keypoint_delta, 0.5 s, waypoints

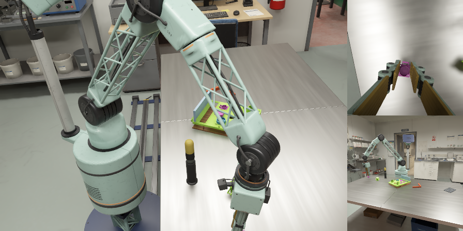R 127 869 593, -13 99 4, 26 0 96, 28. Base. Camera 1708, -5 57 82, 100 9 0

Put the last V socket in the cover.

R502482511499499511495499493
